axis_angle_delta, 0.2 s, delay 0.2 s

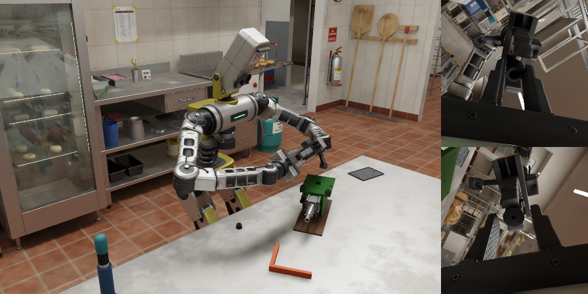R 407 -11 229, 0 100 0, -71 0 71, 40. L 405 6 226, 0 -100 0, 71 0 70, 22. Base. Camera 1068 -1264 798, -60 72 -35, 77 64 -1

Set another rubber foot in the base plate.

right position: -0.1 -1.1 -0.1; rotation: -0.65 -0.75 -0.11 0.3
left position: 0.2 0.6 0.0; rotation: 0.93 -0.37 0.05 0.6; gripper: 0.0
base: 0.0 0.0 0.0
